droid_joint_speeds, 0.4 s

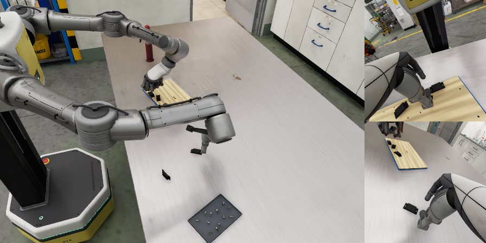R joints 67 67 -68 61 129 -71 -55, 691 -443 54, -18 12 -98, 53 85 0, 15, tips 16 29 122, 17 73 124, 7 47 80, -11 44 71. L joints 83 14 -68 60 117 -107 -91, 589 -34 55, -7 20 -98, 95 31 0, 16, tips 16 -28 122, 18 -73 123, 7 -47 80, -11 -43 71. Torso joints 593. Base. Camera 406 -1070 794, 22 70 -67, 95 -30 0

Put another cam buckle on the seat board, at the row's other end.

[0.00, 0.00, 0.00, 0.00, 0.00, 0.00, 0.00, 0.86, 0.000, 0.000, 0.000, 0.000, 0.000, 0.000, 0.000, 0.000, 0.000, 0.000, 0.000, 0.000, -0.01, 0.07, 0.03, -0.04, 0.01, 0.01, 0.05, 0.90, 0.003, -0.010, 0.000, 0.003, 0.010, 0.000, 0.000, 0.000, 0.000, 0.000, 0.000, 0.000, 0.000, 0.000, 0.000, 0.000]
